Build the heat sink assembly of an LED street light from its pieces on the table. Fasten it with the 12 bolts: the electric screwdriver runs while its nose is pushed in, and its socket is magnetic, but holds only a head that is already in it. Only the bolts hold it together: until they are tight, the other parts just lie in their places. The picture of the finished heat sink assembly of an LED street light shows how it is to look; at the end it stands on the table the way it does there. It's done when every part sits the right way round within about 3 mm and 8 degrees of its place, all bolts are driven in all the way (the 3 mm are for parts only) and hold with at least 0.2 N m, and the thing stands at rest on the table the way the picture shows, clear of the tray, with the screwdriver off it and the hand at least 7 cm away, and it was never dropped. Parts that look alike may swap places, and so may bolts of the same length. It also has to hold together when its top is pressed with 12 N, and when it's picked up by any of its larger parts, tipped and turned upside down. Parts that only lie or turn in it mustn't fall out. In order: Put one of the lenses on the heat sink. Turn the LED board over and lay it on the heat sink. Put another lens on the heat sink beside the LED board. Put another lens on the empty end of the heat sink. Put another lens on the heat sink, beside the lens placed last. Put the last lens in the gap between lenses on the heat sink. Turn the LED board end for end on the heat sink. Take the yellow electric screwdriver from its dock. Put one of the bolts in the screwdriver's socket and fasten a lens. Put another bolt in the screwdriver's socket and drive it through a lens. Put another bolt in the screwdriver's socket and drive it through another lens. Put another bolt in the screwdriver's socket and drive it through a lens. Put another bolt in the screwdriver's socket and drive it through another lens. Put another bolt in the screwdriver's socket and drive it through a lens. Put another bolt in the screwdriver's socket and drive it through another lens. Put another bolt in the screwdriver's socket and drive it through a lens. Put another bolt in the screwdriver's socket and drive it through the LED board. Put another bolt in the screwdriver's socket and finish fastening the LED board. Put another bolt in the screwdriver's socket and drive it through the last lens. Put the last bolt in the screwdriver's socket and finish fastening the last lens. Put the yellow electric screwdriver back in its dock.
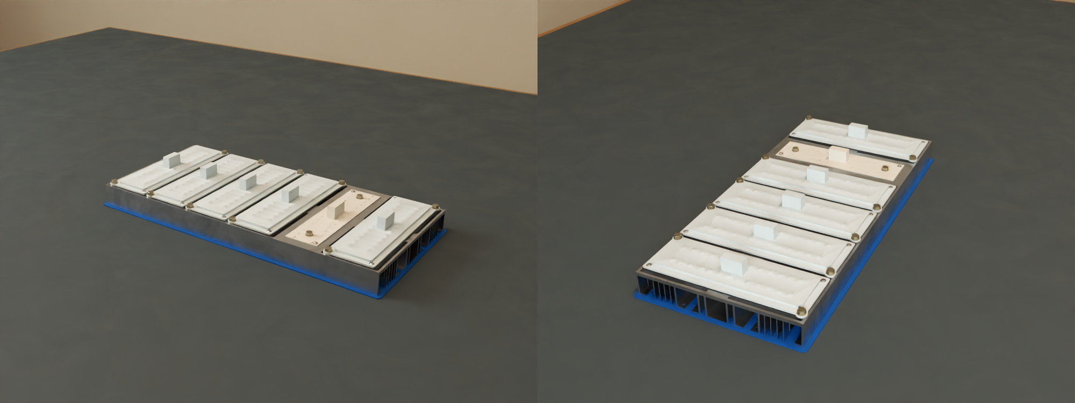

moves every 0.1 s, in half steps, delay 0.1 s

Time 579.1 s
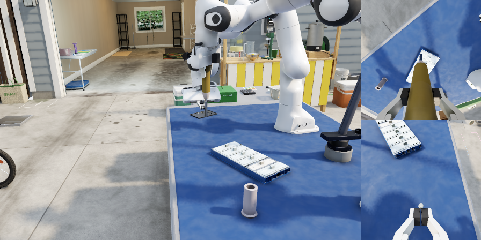C519 R524610603505567426400500494002e599487617 L524555540499600500550500587035e610492457

R498486392468500497500 L498498498500500500500
R498488390468500499500
R500490386466500499500
R500490388466502497500
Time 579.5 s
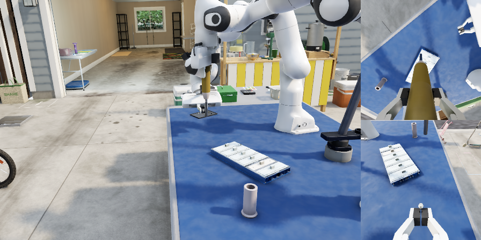C519 R524607582506551414400500493002e596489615 L524555539500600501550500587035e610492457

R499492396470502497500
R501492406476500499500
R500494426480500499500
R500498450486500498500
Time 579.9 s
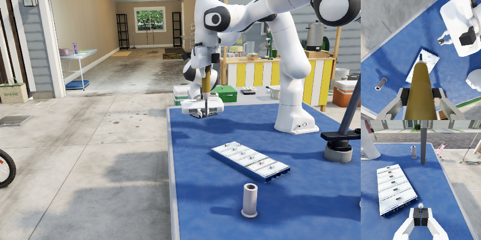C519 R523605560506532405400500493002e591492612 L524555539500600501550500587035e610492457

R499502476492502500500
R500502490496502500500
hold
hold
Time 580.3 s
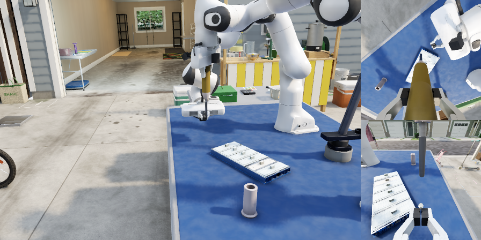C519 R523605554506525403400500494002e589494611 L524555539500600501550500587035e610492457

hold
R500500500
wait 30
L500496506500492500500
L500496512500482500500
L499498518500466500500
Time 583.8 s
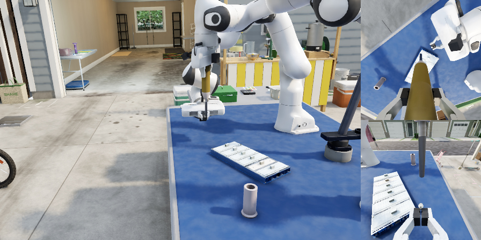C519 R523605554506525403400500494002e589494611 L524555541500600501544500590035e610492457

L497498524500454500500
L497496530500444500500
L497494534500440500500
L497494532500440500500
